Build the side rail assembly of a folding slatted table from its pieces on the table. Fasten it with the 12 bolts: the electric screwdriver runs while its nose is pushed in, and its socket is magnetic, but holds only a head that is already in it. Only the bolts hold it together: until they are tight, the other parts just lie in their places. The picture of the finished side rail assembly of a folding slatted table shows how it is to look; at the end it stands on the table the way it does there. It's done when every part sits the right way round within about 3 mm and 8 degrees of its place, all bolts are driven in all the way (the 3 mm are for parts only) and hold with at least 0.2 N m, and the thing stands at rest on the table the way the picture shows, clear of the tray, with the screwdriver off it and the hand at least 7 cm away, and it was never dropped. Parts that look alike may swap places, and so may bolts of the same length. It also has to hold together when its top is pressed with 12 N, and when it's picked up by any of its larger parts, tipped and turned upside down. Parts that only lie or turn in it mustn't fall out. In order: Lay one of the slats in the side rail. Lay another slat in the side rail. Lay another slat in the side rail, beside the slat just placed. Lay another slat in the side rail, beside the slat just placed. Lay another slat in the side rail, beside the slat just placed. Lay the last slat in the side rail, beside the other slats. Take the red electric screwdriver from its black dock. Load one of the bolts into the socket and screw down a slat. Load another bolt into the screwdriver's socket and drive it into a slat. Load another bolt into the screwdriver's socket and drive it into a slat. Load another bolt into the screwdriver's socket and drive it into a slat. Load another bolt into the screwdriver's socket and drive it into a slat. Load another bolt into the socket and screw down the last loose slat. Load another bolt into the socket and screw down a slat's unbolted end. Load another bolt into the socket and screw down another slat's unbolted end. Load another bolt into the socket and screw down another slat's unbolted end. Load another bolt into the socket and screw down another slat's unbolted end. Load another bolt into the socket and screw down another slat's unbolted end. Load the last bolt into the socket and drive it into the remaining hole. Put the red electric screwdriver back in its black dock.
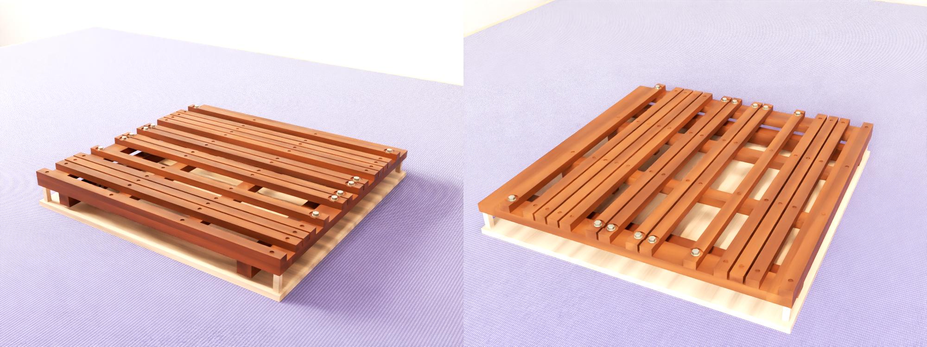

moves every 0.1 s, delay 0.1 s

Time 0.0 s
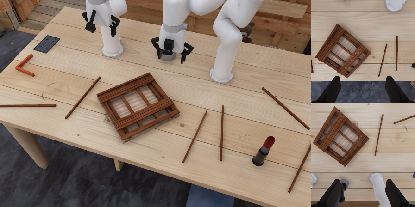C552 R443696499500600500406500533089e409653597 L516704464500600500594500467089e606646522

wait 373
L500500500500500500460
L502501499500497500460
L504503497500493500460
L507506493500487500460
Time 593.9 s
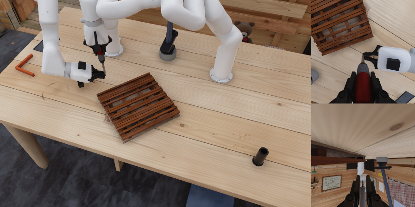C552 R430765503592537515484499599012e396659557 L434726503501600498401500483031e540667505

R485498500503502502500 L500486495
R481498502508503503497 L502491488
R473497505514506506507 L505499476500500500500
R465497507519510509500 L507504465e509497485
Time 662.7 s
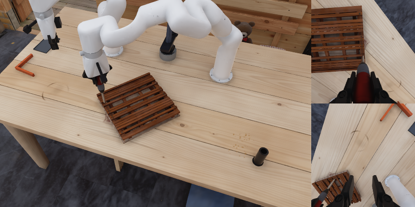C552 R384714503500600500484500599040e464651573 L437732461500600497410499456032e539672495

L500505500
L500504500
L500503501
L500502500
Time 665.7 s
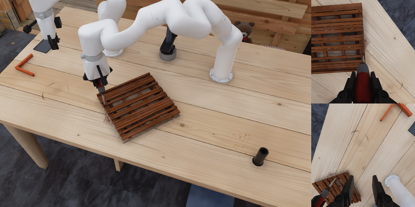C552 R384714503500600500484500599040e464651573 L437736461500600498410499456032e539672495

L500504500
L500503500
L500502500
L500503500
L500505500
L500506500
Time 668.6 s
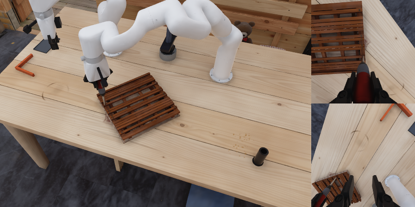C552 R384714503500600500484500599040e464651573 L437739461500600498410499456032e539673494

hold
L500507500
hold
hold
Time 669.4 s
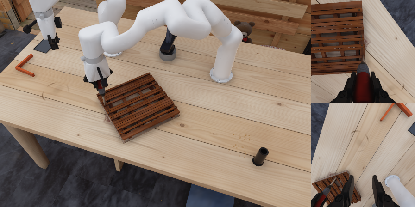C552 R384714503500600500484500599040e464651573 L437739461500600498410499456032e539673494

hold
hold
L500507500
hold
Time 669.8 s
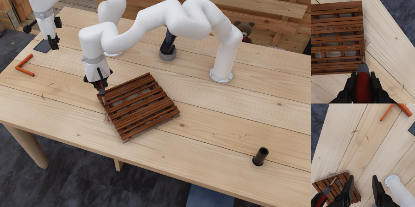C552 R384714503500600500484500599040e464651573 L437739461500600498410499456032e539673494

L500507500
hold
L500507500
L500508500
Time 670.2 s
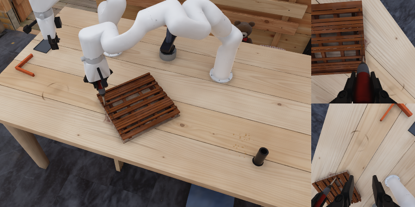C552 R384714503500600500484500599040e464651573 L437739461500600498410499456032e539673494

hold
hold
hold
hold
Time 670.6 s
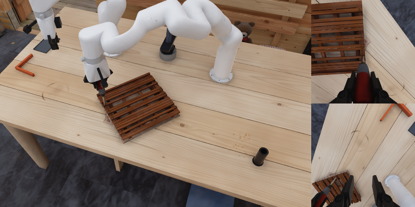C552 R384714503500600500484500599040e464651573 L437739461500600498410499456032e539673494

hold
L500508500
hold
hold
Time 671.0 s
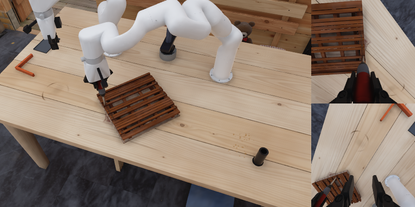C552 R384714503500600500484500599040e464651573 L437740461500600498410499456032e539673494

hold
hold
hold
hold
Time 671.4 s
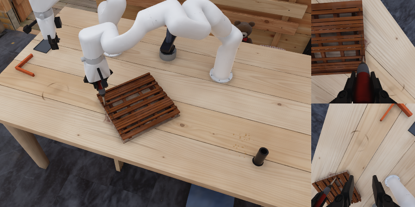C552 R384714503500600500484500599040e464651573 L437740461500600498410499456032e539673494

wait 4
L500506500
L500504500500498501500
L500502500500497501500
L500499500500497501500
L500496500500497501500
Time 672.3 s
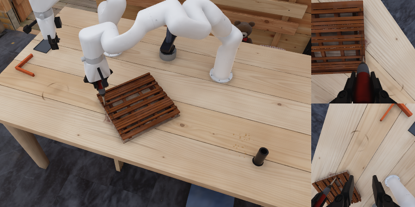C552 R384714503500600500484500599040e464651573 L437739461500600498411499454032e539673494

L500495500
L500493501
L500492500500500500500
L500494500
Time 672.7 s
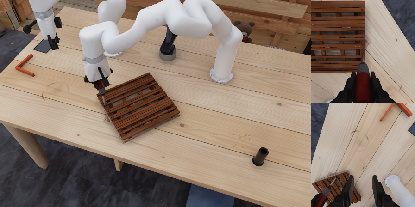C552 R384714503500600500484500599040e464651573 L437738461499600498413499452032e539672495

hold
hold
hold
hold
hold
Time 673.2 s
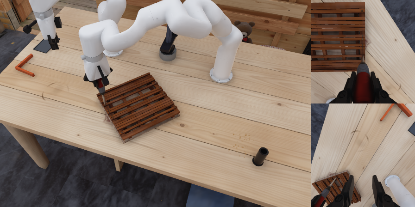C552 R384714503500600500484500599040e464651573 L437737461500600498413499452032e539672495

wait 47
L500497500
L501491500
L507488497
L515491493
L526497488
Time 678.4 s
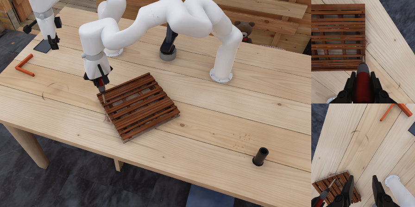C552 R384714503500600500484500599040e464651573 L438734461499600498412499452032e540671495

L536498485
L543494482
L547494480
L549495480
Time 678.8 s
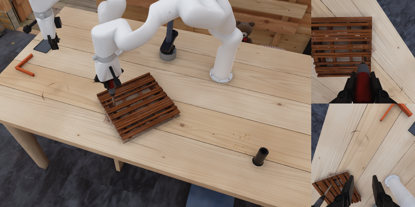C552 R384714503500600500484500599040e464650573 L453732455499600498412498452032e552661496

L547494479
L548492478
L548494477
L549494477
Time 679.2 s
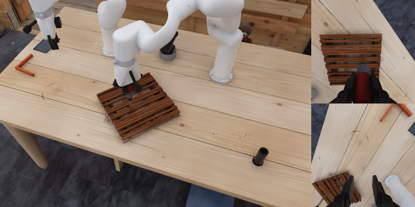C552 R384714503500600500484500599040e464650573 L473730446499600498412499452032e565652500

L547494479
L547494480
L549494480
L549494480
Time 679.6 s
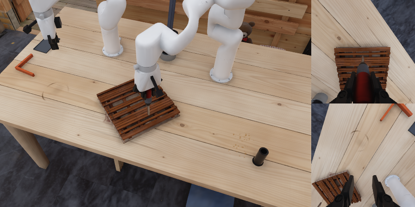C552 R384714503500600500484500599040e464650573 L494728437499600498412499452032e575648505

L546494481
L545493481
L549492480
L550494481
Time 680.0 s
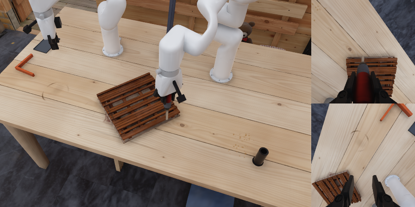C552 R384714503500600500484500599040e464650573 L512726429500600499412499452032e582646510

L547496480
L546495478
L546495479
L546494480
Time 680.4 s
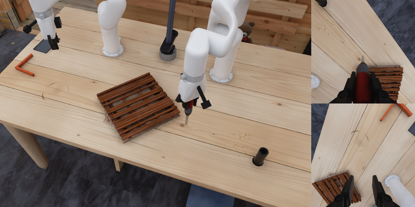C552 R384714503500600500484500599040e464651573 L533724421500600499412499452032e587645513

L548495480499500499500
L548494480
L546495481
L547495479
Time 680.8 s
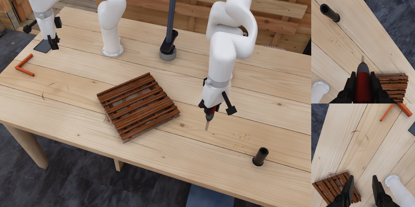C552 R384714503500600500484500599040e464651573 L556722411500600498412499452032e589645513

L547494478
L545493479
L546495479
L547495479
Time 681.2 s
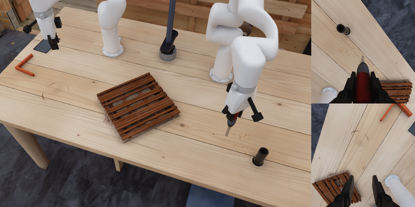C552 R384714503500600500484500599040e464651573 L576719402500600498412499452032e590645509

L546494481
L546494481
L546495482
L539497484
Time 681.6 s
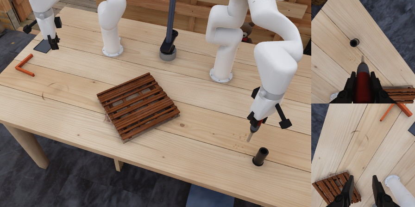C552 R384714503500600500484500599040e464651573 L596717393500600498412499452032e590647501

L529499487
L519504492
L509510496
L503514498
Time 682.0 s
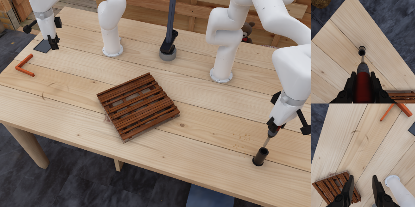C552 R384714503500600500484500599040e464651573 L610718388500600498412500452032e591649494

L500513500
L500513500
L501517500
L500525501
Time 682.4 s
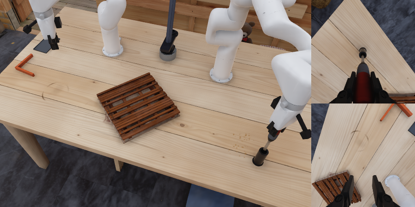C552 R384714503500600500484500599040e464651573 L611723387501600498412499452032e591650493

L500530501
L499531500
L500529500
L500524500
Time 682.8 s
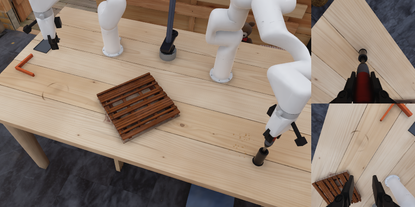C552 R384714503500600500484500599040e464651573 L611736388500600498412500452032e591651491

L500519500
L499515500
L500509499
L501507500
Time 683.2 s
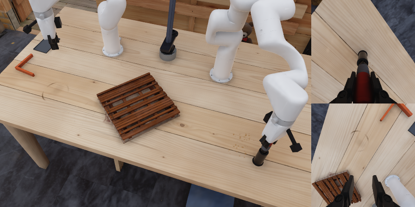C552 R384714503500600500484500599040e464651573 L611745388500600498412500452032e591652489

L501504500
hold
hold
hold
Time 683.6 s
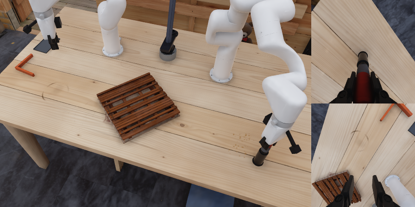C552 R384714503500600500484500599040e464651573 L611747387501600498412500452032e591652488

hold
hold
hold
L499500500500500501522
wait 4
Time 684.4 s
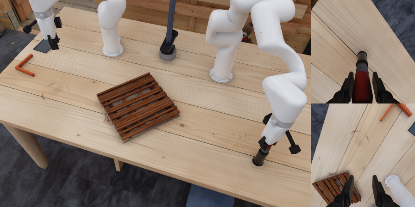C552 R384714503500600500484500599040e464651573 L610747387500600498412499452045e591652488

hold
L501498500
L501494500
L501484500
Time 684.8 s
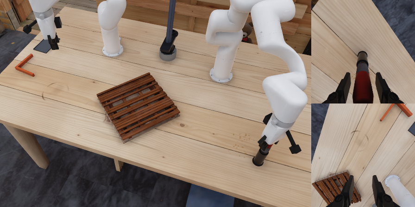C552 R384714503500600500484500599040e464651573 L611747388500600498412499452054e591652488

L500474500
L499468500
L499468500
L500473500
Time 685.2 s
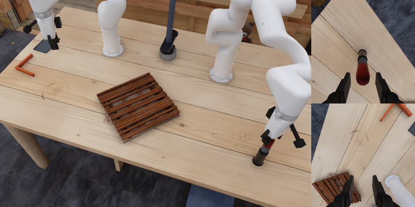C552 R384714503500600500484500599040e464651573 L611735388500600498412499452054e591651491

L500482501
L500491501
L500496501
hold
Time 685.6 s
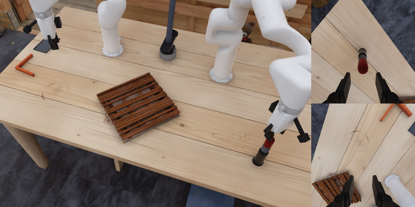C552 R384714503500600500484500599040e464651573 L611729388500600498412499452054e591650493

L500500500
hold
hold
hold
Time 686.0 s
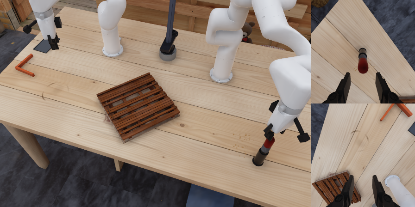C552 R384714503500600500484500599040e464651573 L611729388500600498412499452054e591650493

hold
hold
hold
hold
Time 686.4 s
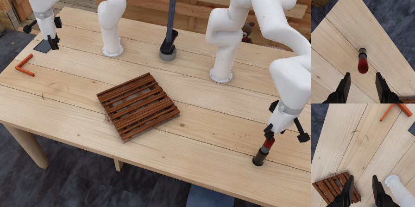C552 R384714503500600500484500599040e464651573 L611729388500600498412499452054e591650493

hold
hold
hold
hold
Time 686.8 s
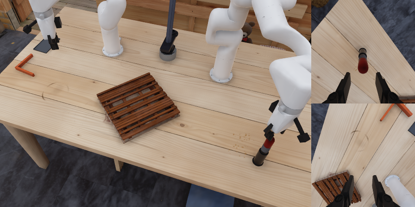C552 R384714503500600500484500599040e464651573 L611729388500600498412499452054e591650493

done
